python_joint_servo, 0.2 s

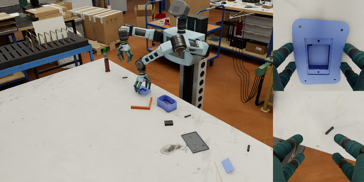R joints 105 58 -87 110 -77 102 -57, 433 -236 190, 0 0 -100, 34 -94 0, 50, tips 19 -33 131, 19 33 131, -19 33 131, -19 -33 131. L joints 118 2 -132 88 -54 55 62, 458 1 26, -1 0 -100, 100 -3 -1, 77, tips 19 46 131, 19 -47 131, -19 -47 131, -19 46 131. Torso joints 569. Base. Camera 1398 1230 929, -50 -70 -51, -79 61 -6
right.servo_j([1.825, 1.020, -1.510, 1.921, -1.349, 1.786, -0.990])
right.gripper.move(0.050)
right.move_thumb(0.019, -0.033, 0.131)
right.move_index(0.019, 0.033, 0.131)
right.move_middle(-0.019, 0.033, 0.131)
right.move_ring(-0.019, -0.033, 0.131)
left.servo_j([2.051, 0.037, -2.309, 1.543, -0.944, 0.963, 1.086])
left.gripper.move(0.077)
left.move_thumb(0.019, 0.046, 0.131)
left.move_index(0.019, -0.047, 0.131)
left.move_middle(-0.019, -0.047, 0.131)
left.move_ring(-0.019, 0.046, 0.131)
torso.move(0.569)
base.move(0.000, 0.000, 0.000)

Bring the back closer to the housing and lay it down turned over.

right.move_index(0.019, 0.034, 0.131)
left.servo_j([2.024, 0.042, -2.299, 1.537, -0.975, 0.964, 1.099])
left.gripper.move(0.062)
left.move_thumb(0.019, 0.041, 0.131)
left.move_index(0.019, -0.039, 0.131)
left.move_middle(-0.019, -0.040, 0.131)
left.move_ring(-0.019, 0.039, 0.131)
